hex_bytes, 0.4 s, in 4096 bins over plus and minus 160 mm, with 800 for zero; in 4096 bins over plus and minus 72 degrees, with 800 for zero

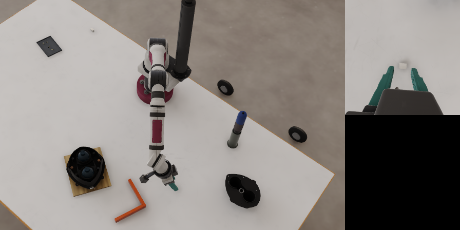R 109 1605 757, 32 94 10, 26 1 -97, 36. Camera 1655, 5 83 56, 100 -6 0

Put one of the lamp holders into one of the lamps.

7F580481D80580B7FD8D2
